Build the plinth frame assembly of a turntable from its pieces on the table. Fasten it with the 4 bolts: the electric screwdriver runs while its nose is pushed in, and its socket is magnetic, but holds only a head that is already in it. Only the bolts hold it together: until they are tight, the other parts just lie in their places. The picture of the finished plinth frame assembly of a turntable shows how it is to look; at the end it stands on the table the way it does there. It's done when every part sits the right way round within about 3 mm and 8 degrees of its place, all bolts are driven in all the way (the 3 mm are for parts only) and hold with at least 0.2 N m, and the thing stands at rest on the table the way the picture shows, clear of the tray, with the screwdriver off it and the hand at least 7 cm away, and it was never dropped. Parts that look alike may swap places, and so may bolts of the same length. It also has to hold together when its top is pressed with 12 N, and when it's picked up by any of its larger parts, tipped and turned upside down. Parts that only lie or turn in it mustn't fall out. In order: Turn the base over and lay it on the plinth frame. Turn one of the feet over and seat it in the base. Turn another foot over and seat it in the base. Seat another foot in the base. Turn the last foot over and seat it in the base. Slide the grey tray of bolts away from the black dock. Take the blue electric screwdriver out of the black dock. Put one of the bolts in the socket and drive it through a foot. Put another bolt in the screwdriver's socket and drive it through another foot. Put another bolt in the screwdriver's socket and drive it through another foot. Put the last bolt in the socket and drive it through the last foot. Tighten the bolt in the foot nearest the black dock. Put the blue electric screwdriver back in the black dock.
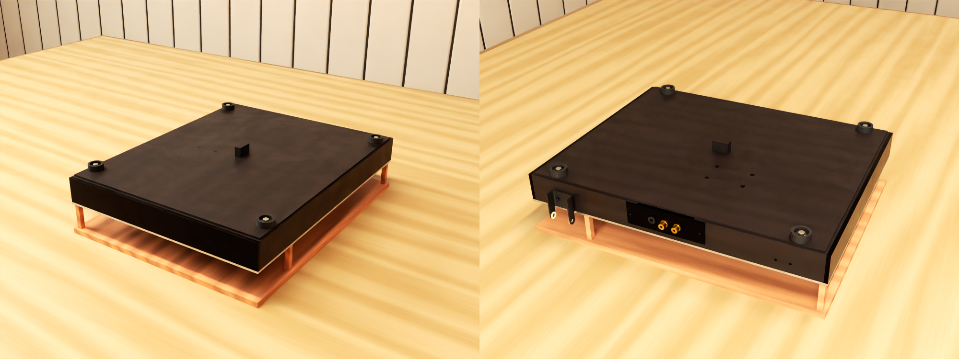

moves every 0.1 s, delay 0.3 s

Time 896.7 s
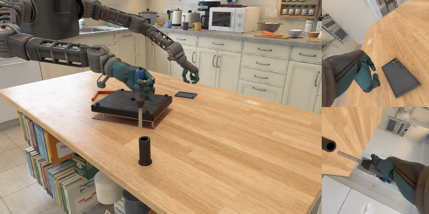C522 R480562430523531408597504525000t564597579i522554591m505544581r488550582e359531489 L538614620503600498410503543002t517466606i519440607m507456574r490460566e457535694

Ri500498497m500500495
Ri500498496m500500495r500499497
Ri500498496
Ri500498496m500500495r500499497
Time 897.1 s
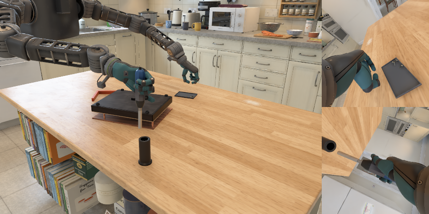C522 R480563430523531408597504525000t564597578i521552591m505542580r488548580e359531489 L538614620503600498410503543002t517466606i519440607m507456574r490460566e457535694

Ri500498496
Ri500498496m500500495r500499497
Ri500498496
Rm500500495r500499497
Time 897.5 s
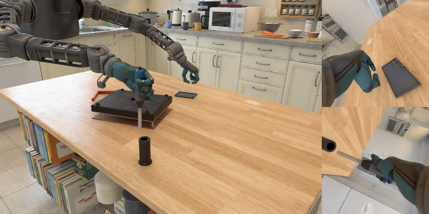C522 R480563430523531408597504525000t564597578i522551590m505541578r488546579e359531489 L538614620503600498410503543002t517466606i519440607m507456574r490460566e457535694

Ri500498496
Rm500500495r500499497
Ri500498496
Rm500500495
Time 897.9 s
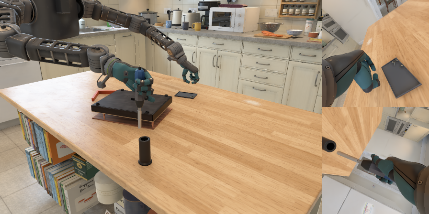C522 R480563430523531408597504525000t564597578i522549589m505539577r488545578e359531489 L538614620503600498410503543002t517466606i519440607m507456574r490460566e457535694

Ri500498496r500499497
Rm500500495
Ri500498496
Ri500498496m499501495r500500497
